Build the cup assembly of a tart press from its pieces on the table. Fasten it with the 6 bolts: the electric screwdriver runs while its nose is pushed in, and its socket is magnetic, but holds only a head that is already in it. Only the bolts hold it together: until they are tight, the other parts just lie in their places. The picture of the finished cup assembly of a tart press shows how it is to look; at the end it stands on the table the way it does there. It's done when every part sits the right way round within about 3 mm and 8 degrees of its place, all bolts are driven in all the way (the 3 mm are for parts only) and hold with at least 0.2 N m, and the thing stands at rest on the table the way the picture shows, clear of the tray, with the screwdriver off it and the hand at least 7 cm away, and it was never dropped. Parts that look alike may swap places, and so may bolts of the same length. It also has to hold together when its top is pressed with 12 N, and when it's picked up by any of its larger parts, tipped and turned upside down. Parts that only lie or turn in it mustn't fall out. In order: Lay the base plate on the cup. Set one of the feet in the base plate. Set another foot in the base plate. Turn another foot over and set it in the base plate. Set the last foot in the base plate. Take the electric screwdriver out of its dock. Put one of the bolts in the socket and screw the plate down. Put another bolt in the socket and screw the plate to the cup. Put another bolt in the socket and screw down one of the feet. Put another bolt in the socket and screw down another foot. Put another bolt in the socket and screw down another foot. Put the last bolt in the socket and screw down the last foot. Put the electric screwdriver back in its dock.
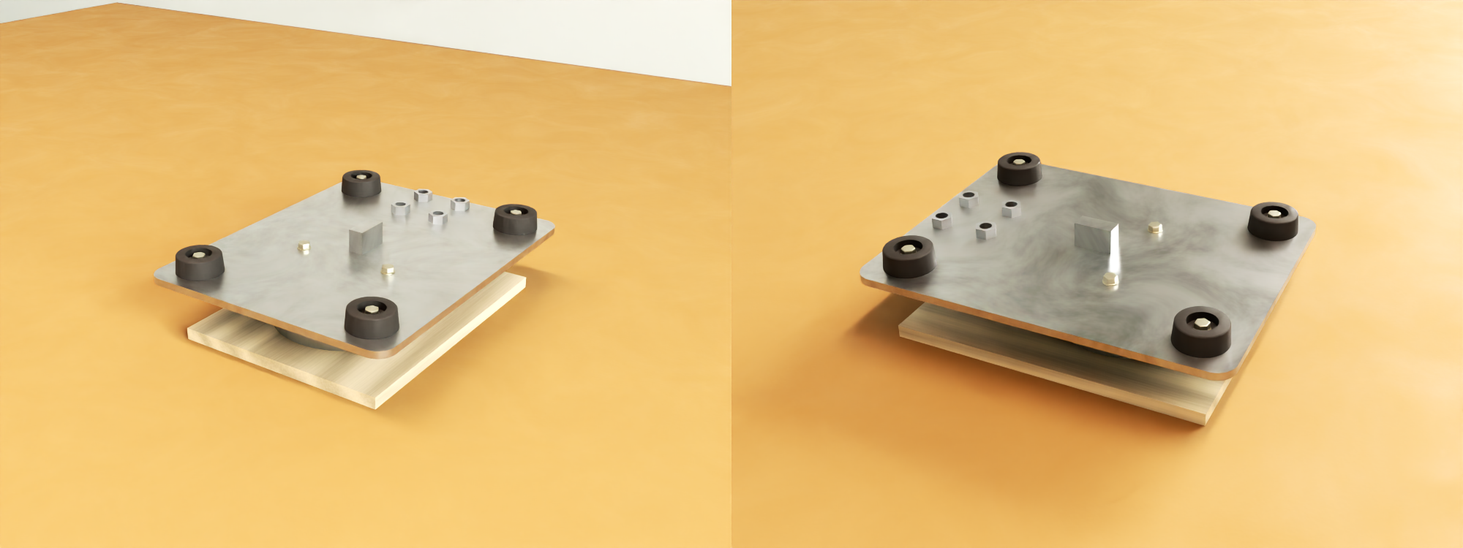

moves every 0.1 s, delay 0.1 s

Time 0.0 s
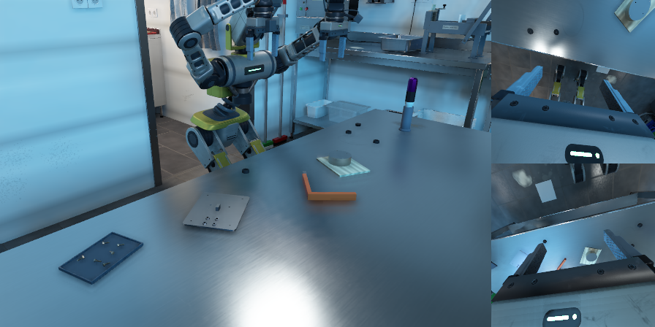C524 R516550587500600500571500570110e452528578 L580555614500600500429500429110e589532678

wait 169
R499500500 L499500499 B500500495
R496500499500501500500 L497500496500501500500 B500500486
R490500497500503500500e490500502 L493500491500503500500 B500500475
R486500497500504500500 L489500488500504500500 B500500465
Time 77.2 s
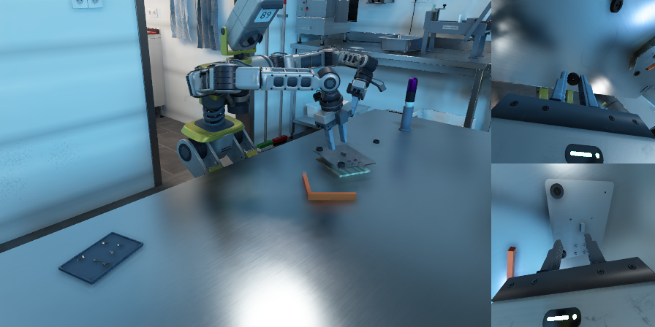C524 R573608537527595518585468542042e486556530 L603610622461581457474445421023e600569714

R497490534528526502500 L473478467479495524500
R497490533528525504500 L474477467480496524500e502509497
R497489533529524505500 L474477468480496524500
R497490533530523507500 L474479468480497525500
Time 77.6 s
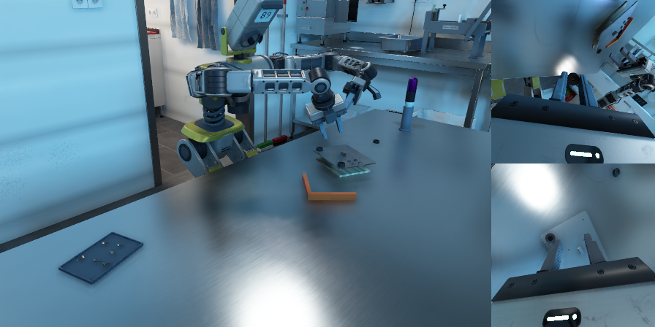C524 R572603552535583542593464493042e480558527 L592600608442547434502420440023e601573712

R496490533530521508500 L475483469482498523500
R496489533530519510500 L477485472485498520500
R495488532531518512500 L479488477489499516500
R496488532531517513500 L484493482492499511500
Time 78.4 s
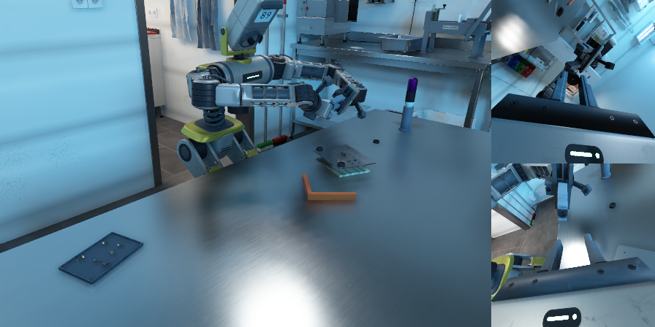C524 R570594579547542578574531440042e473567525 L577592591434500425538414467023e603584703

R507496519516505508500 L500501500
R507498513509503504500
R505499508504501501500
hold
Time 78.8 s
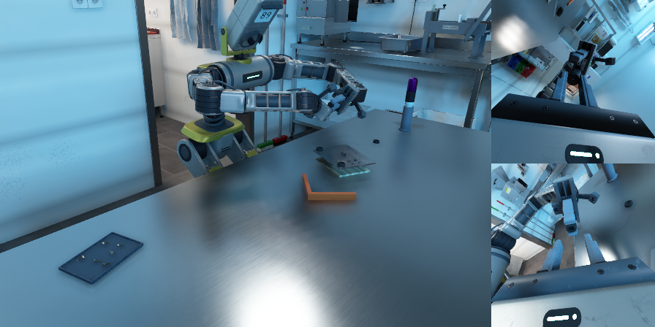C524 R573593586548530582566549443042e476570525 L577592591434501425538414467023e603584703

R501500500
R501500499500501500500
hold
R500500500500500500500
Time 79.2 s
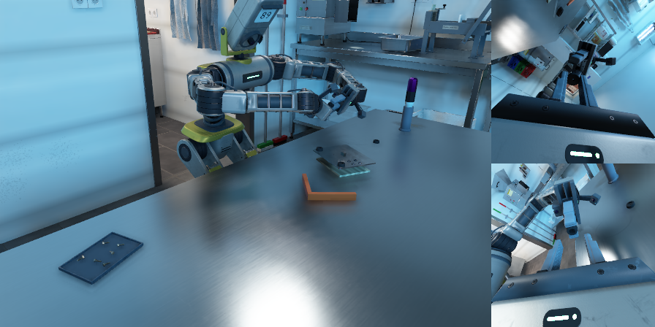C524 R573593587549530582565550443042e476570525 L577592591434501425537414467023e603584703

hold
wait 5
R501500502
R504500505501500500500
R508499508501501499500
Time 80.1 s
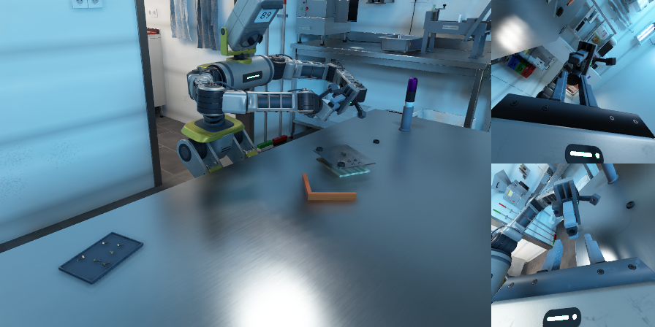C524 R574593588549529582566550444042e477571525 L577592591434501425537413467023e603584703

R510499510
R508499510501501499496
R505500507
R503500504500500500500
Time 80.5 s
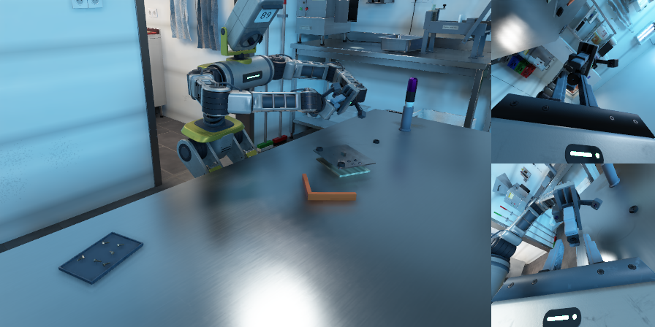C524 R577592591550528582565550443038e480571526 L577592591434501425537414467023e603584703

hold
hold
hold
R500500499500500500479
hold
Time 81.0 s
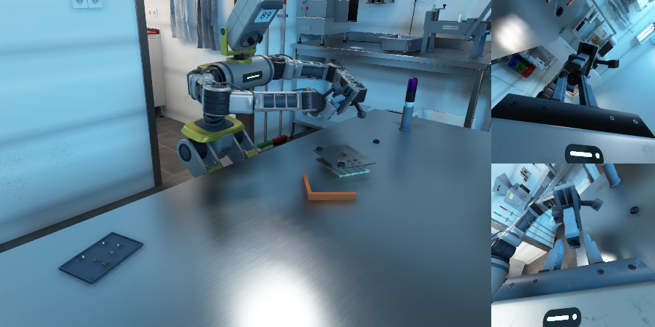C524 R578592592550528582565550443038e481571526 L577592591434501425537414467023e603584703

R500500500
hold
hold
R500500500500500500494
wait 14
L500500500500500500518
hold
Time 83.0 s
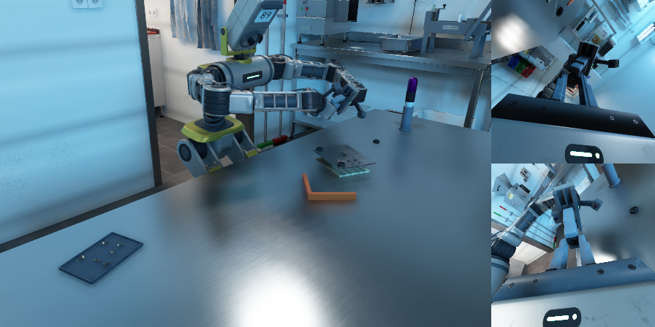C524 R578592592550528582565550443022e481571526 L577592591434501425537413467023e603584703

hold
hold
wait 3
L502500502
R499500500 L504500504
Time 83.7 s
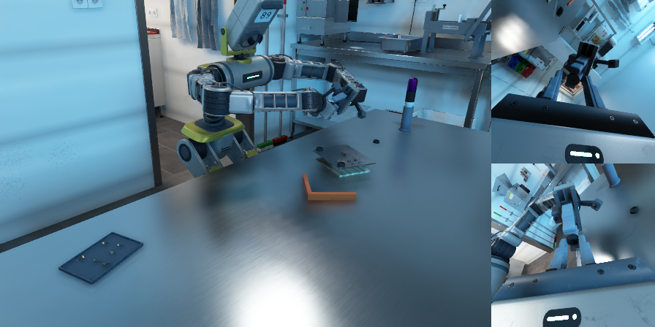C524 R578592592550528582565550443022e481571526 L577592591434501425537413467041e603584703

R498501497 L509502507501500499500
R498501494499500500500 L514505508502500496504
R499502488496499498500 L519509507504500491500
R501504482491498496500 L523512505507501486500
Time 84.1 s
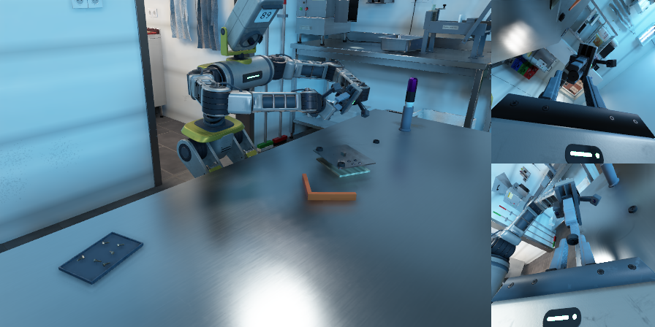C524 R577593589550529582566548442022e480571526 L583594594434507425532412464045e603582705

R504507476484496494500 L525515501511502481500
R507509472477494492500 L524518498514503477500
R511511470472492490500 L524519496515504474500e506476481
R513511468468490489500 L525520497516505472500
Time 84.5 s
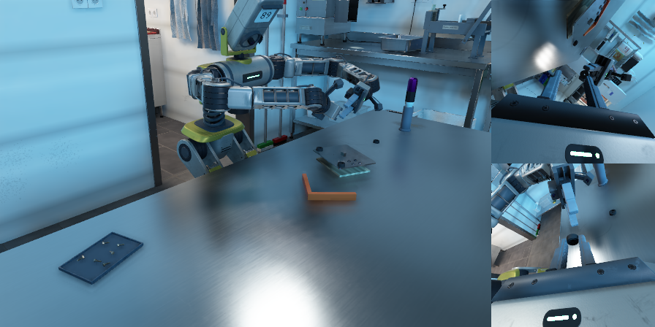C524 R580596578548548574575521438022e482566527 L593601594439541432502415447045e605574700

R513511468466488490500 L525520498517506472500
R512511468466486491500 L526520499517506473500
R512511468467485493500 L526518499517507474500
R513511468468484494500e519483513 L527517499518509475500e499477466
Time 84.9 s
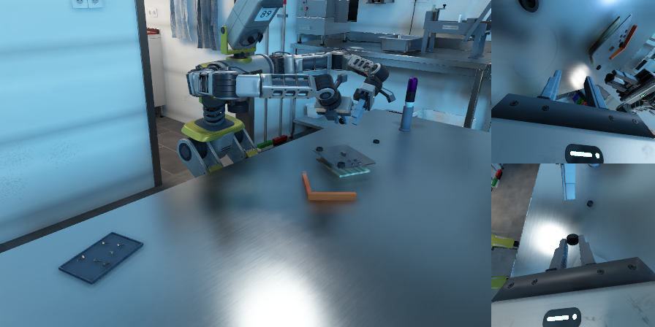C524 R585601564543573553587482454022e489559531 L604609593457577452466437430045e606565688

R513510467468482495500 L527517499519510476500
R512509467468481497500 L527516500519510476500
R512509467469480499500 L526516500519510478500
R512509467469479500500 L525516500518509480500
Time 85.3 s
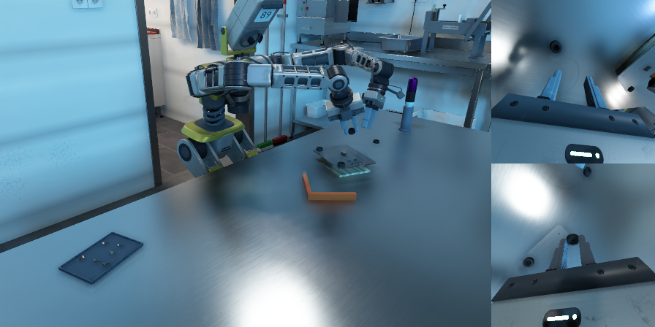C524 R590605550536590526593465493022e499554537 L616616593482597481439474425045e605558672

R512509466470478502500 L521515500515507484500
R511508466471478504500 L517513500511506489500
R511509468472479506500 L512510500507504493500
R511510470473479508500 L507508499
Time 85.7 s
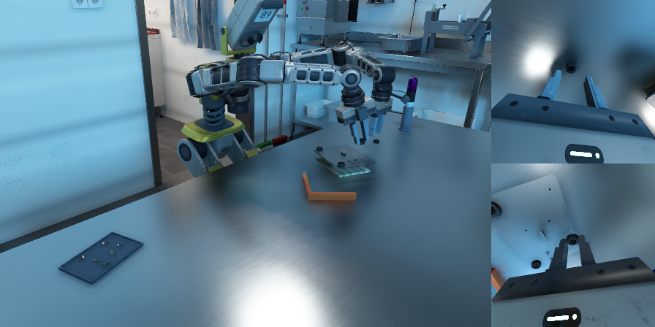C524 R595609535527596496590476537022e508553545 L624622593499600499430499428045e602557662

R509512475477482508500 L503505499
R506514482482486506500 L501503500500500500500
R504513489488490504500
R502511494493494502500
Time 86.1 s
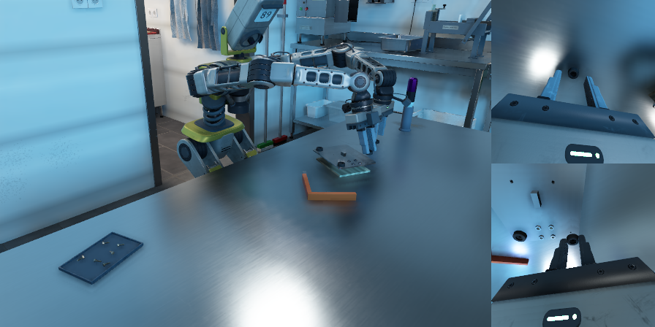C524 R598614527521594475580498560022e515556551 L625623593500600500430500428045e602558661

R501508498497498501500
R500505500
hold
hold
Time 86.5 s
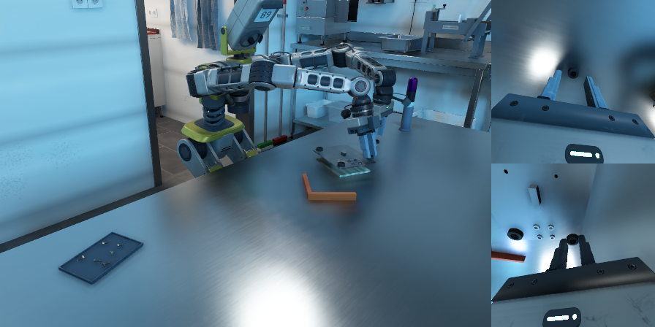C524 R598616527521594473579500561022e516557551 L624623593500600500430500428045e602558661

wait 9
R500502500
R499504500
R499505500
R500505500
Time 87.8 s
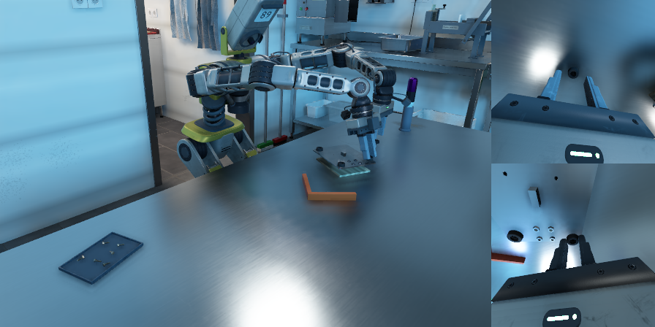C524 R598617527521594473579500561022e515558551 L624623593500600500430500428045e602558661

R500505500
R500503500500500500506
hold
R500501500500500500514
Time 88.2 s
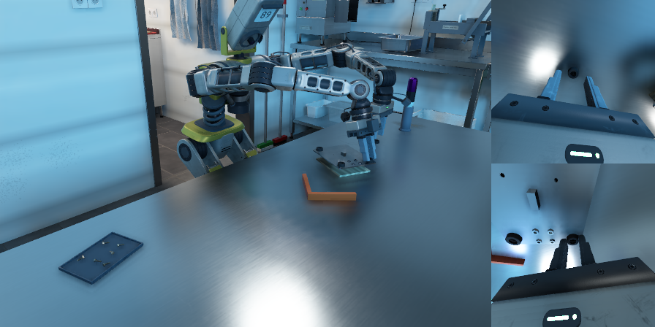C524 R598619527521594473579500561022e515558550 L624623593500600500430500428045e602558661

R500501500500500500509
hold
hold
hold
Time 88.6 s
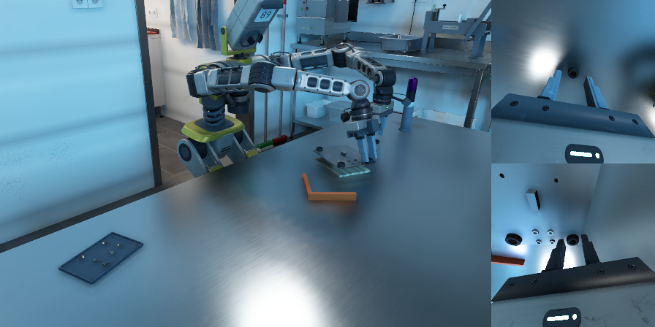C524 R598619527521594473579500561031e515559550 L624623593500600500430500428045e602558661

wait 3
R500500500500500500505
hold
R500500500500500500497
hold
hold
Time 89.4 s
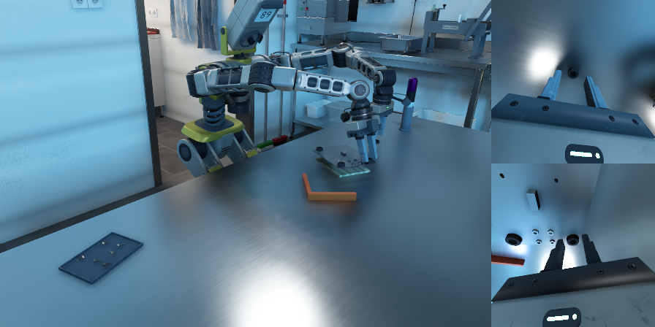C524 R598619527521594473579500561033e515558550 L624623593500600500430500428045e602558661

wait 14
L500502500
L500506500
L500511500
L500513499
